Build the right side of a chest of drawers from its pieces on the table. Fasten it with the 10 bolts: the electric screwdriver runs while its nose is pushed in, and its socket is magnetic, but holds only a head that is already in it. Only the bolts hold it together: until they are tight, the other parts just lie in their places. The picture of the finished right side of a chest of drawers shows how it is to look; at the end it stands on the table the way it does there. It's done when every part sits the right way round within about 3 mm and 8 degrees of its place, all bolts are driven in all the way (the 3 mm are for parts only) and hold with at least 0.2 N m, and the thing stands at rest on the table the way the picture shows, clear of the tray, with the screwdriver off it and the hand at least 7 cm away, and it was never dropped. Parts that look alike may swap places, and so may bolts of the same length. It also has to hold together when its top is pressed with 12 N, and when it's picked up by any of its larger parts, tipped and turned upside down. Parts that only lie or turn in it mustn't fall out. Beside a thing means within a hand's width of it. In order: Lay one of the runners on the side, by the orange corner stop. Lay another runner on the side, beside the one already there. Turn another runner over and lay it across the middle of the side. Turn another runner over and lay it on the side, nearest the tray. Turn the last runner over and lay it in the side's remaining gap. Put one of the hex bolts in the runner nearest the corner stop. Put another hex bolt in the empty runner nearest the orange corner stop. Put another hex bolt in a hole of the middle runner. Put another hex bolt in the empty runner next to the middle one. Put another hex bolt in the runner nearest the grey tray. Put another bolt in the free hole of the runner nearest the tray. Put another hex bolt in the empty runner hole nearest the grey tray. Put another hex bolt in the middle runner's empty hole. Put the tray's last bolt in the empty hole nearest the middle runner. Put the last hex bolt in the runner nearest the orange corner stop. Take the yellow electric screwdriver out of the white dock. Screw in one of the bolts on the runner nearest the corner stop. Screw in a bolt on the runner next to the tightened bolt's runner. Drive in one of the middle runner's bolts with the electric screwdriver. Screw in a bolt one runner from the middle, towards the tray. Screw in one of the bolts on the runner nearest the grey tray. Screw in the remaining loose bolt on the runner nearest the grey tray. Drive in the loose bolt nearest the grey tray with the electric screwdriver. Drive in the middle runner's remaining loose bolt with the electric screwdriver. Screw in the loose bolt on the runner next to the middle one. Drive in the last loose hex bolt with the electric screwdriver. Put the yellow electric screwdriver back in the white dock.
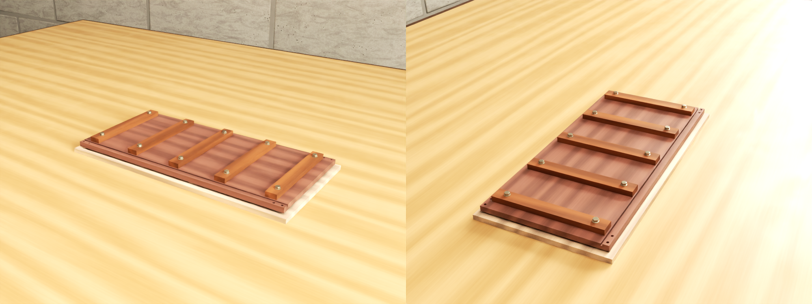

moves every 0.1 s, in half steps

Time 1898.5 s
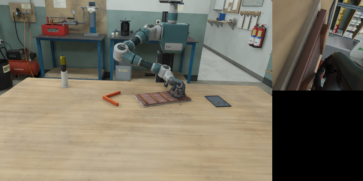C522 R565622530480546413597500477000t518539606i519551608m507544572r490541564l478539558e476572597

hold
hold
hold
hold
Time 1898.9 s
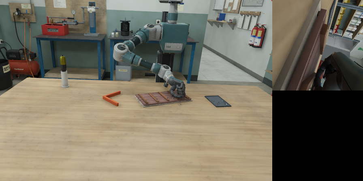C522 R565623530480546413597500477000t518540606i519551607m507543572r490541564l478539558e476572597

hold
hold
hold
hold
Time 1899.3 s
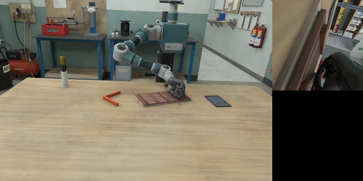C522 R565623530480546413597500477000t518540606i519551607m507543572r490541564l478539558e476572597

hold
hold
hold
hold
hold
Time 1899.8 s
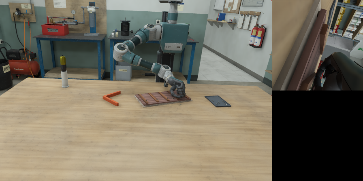C522 R565623530480546413597500477000t518540606i519551608m507543572r490541564l478539558e476572597

hold
hold
hold
hold
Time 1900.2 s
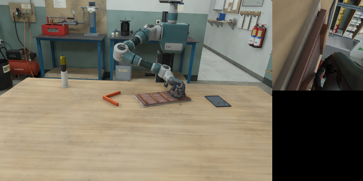C522 R565622530480546413597500477000t518539606i519551608m507543572r490541564l478539558e476572597

hold
hold
hold
hold
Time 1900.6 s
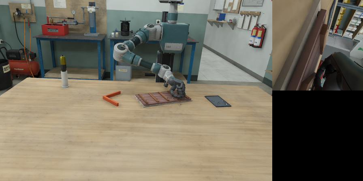C522 R565622530480546413597500477000t518540606i519551607m507543572r490541564l478539558e476572597

hold
hold
hold
hold
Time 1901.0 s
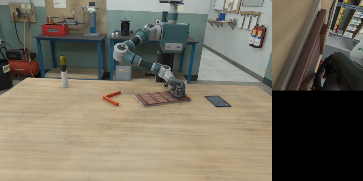C522 R565623530480546413597500477000t518540606i519551607m507543571r490541564l478539558e476572597

hold
hold
hold
hold
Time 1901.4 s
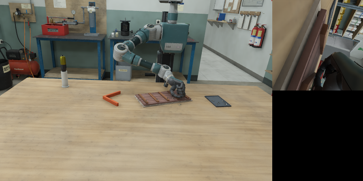C522 R565623530480546413597500477000t518540606i519551607m507543572r490541564l478539558e476572597

hold
hold
hold
hold
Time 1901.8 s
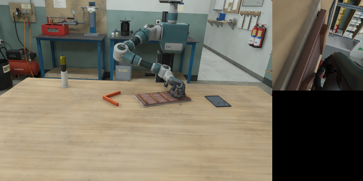C522 R565622530480546413597500477000t518539606i519551608m507543572r490541564l478539558e476572597

hold
hold
hold
hold
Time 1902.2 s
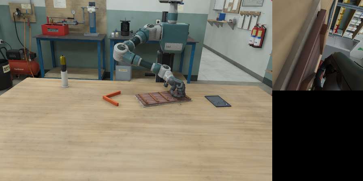C522 R565622530480546413597500477000t518539606i519551608m507543572r490541564l478539558e476572597

hold
hold
hold
hold
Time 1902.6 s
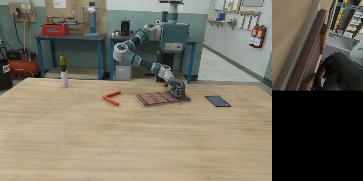C522 R565622530480546413597500477000t518539606i519551608m507543572r490541564l478539558e476572597

hold
hold
hold
hold
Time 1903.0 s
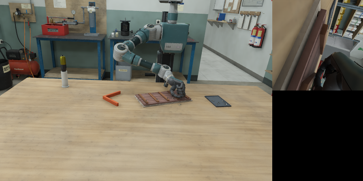C522 R565623530480546413597500477000t518540606i519551607m507543571r490541564l478539558e476572597

hold
hold
hold
hold
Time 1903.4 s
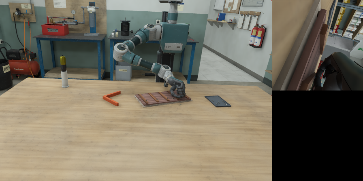C522 R565622530480546413597500477000t518540606i519551607m507543571r490541564l478539558e476572597

hold
hold
hold
hold
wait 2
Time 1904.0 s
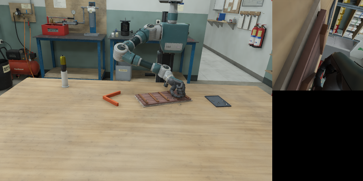C522 R565622530480546413597500477000t518539606i519551608m507543572r490541564l478539558e476572597

hold
hold
hold
hold
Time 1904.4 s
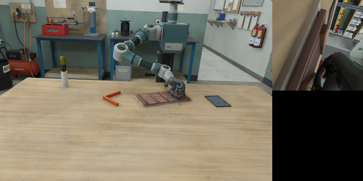C522 R565622530480546413597500477000t518540606i519551608m507543572r490541564l478539558e476572597

hold
hold
hold
hold
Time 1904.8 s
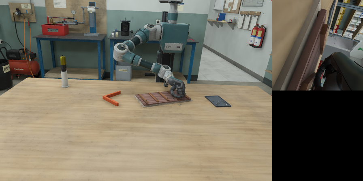C522 R565623530480546413597500477000t518540606i519551607m507543572r490541564l478539558e476572597

hold
hold
hold
hold
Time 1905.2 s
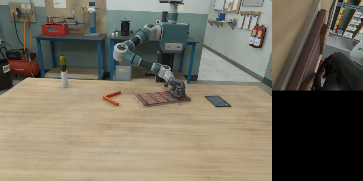C522 R565623530480546413597500477000t518540606i519551607m507543572r490541564l478539558e476572597

hold
hold
hold
hold
